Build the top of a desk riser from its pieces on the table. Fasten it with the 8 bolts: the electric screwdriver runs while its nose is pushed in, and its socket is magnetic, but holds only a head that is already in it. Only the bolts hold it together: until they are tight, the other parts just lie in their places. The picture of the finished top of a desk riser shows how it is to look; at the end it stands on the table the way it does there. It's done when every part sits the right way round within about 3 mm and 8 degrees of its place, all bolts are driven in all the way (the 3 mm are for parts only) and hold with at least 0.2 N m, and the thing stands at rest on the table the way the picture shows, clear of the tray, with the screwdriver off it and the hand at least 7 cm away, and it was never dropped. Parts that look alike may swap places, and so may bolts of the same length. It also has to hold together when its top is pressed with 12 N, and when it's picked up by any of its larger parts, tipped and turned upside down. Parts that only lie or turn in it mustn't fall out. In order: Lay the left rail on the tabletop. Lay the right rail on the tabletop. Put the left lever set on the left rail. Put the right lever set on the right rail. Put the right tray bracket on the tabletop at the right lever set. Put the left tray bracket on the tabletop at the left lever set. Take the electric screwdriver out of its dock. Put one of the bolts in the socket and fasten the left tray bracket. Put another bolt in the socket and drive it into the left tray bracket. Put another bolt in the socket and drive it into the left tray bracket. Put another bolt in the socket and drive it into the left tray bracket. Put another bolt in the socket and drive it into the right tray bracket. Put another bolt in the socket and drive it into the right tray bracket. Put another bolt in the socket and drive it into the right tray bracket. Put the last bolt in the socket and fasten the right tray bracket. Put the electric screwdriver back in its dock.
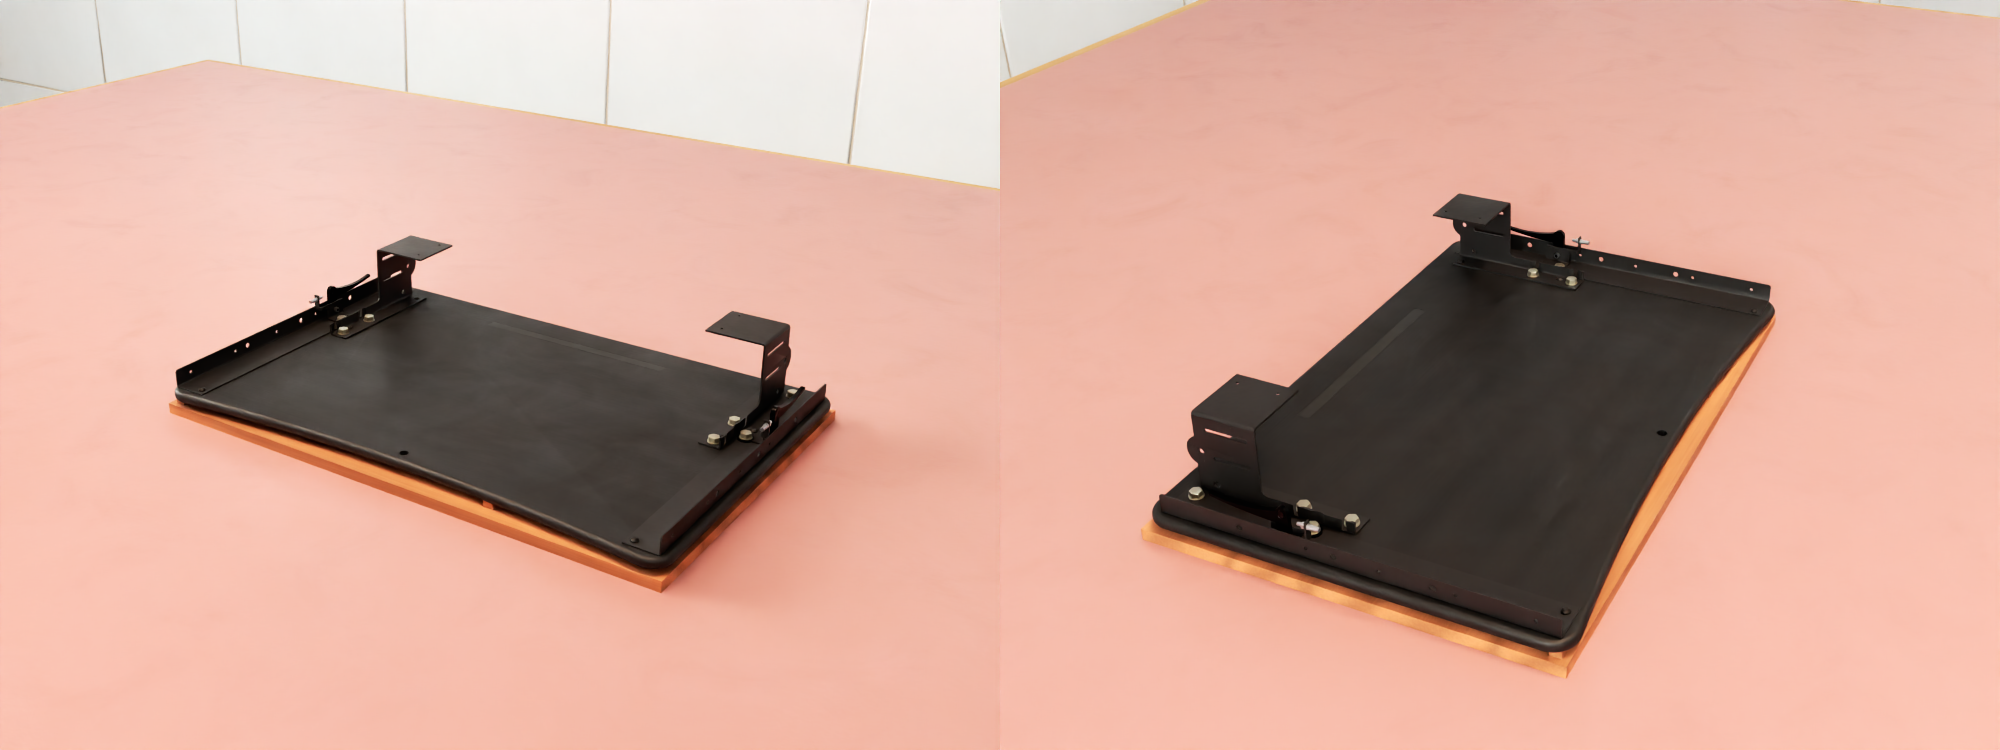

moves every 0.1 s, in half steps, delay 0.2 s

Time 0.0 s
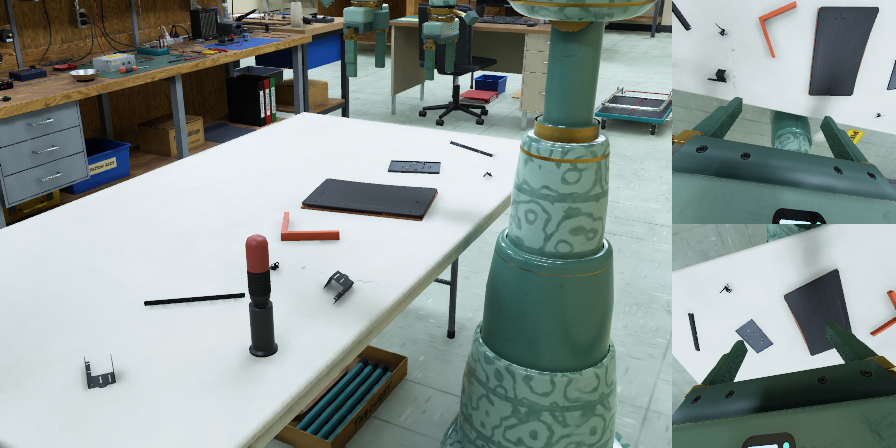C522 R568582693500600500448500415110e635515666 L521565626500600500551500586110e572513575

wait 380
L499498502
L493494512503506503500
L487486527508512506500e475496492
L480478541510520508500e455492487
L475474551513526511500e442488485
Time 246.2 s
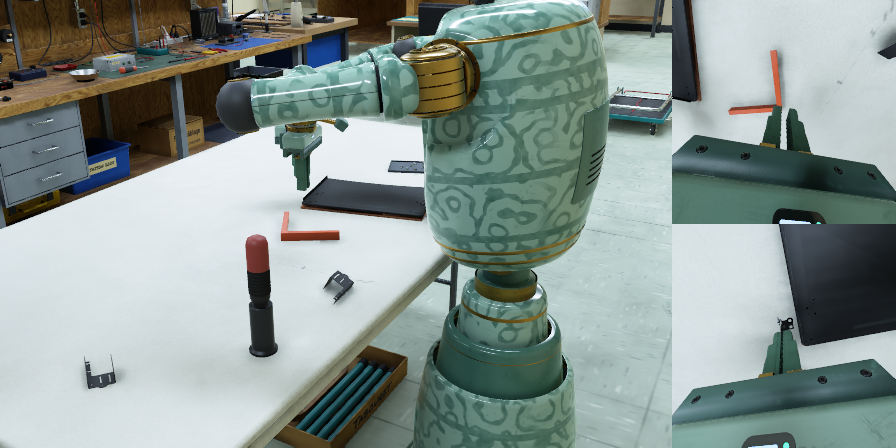C522 R480642683499600501595501468002e550567696 L487625616499600500472499404009e467563547

R528514490
R525520491
R519524493
R512524497
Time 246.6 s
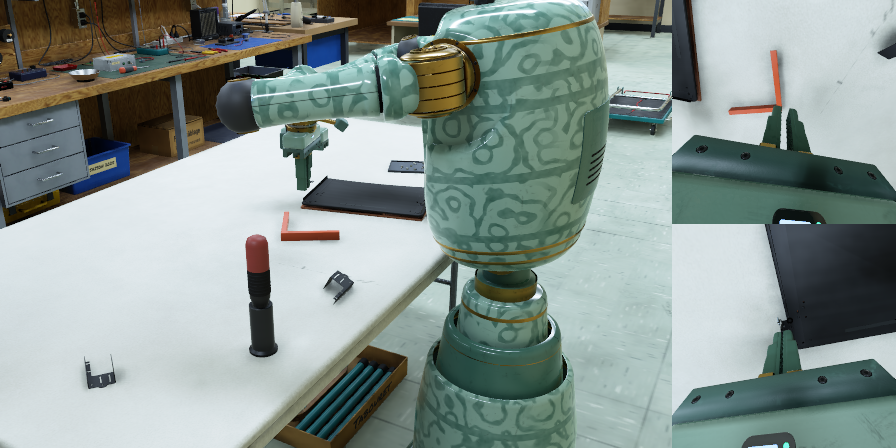C522 R485644682499600501595502468002e553568699 L487625616499600500471500404009e467563547

R506520498
R502512499
R500506500501500502500
hold
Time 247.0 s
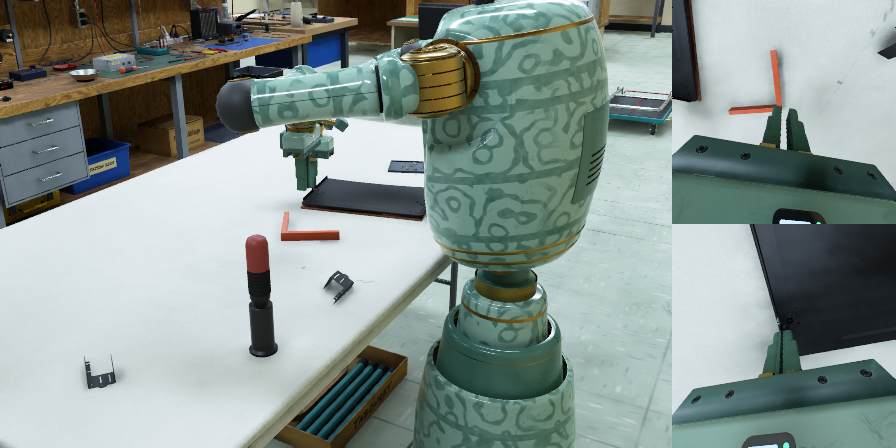C522 R487649681499600501595501468002e555571700 L487625616499600500472499404009e467563547

hold
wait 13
R502500499
R502502499
R500504500
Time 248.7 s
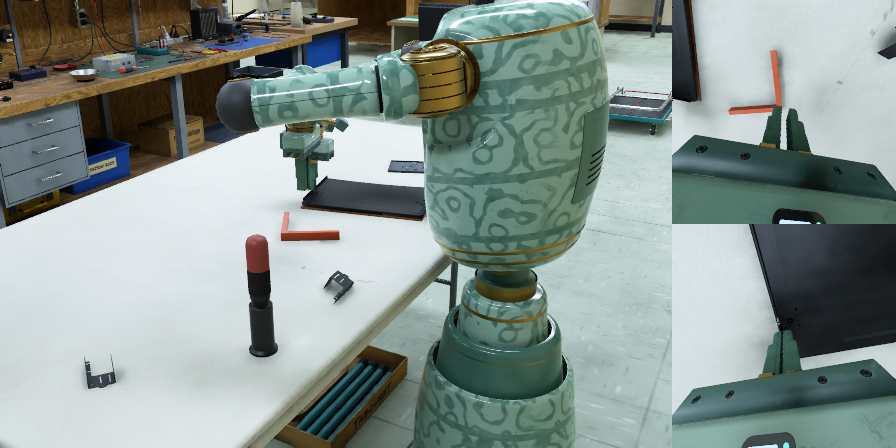C522 R487650681498600501595502468002e555571700 L487625616499600500472499404009e467563547

R500504500
hold
R500502500
hold
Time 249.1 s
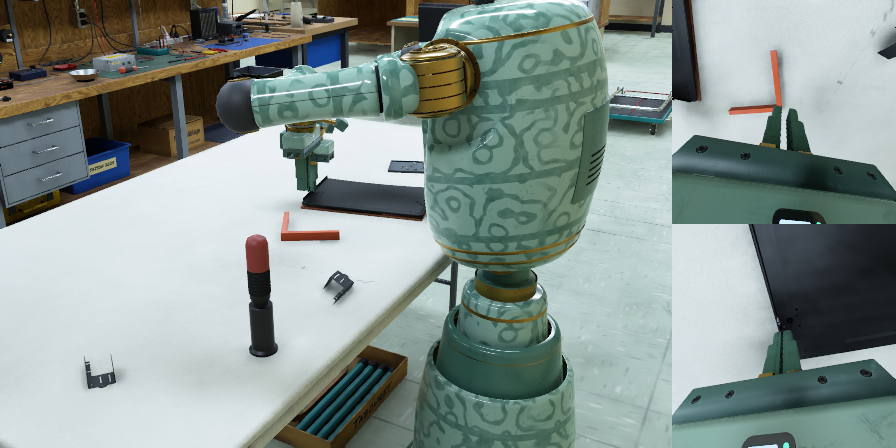C522 R487651681498600501595502468002e555572699 L487625616499600500472499404009e467563547

R499500498
hold
R501498498
hold
R502500499
hold
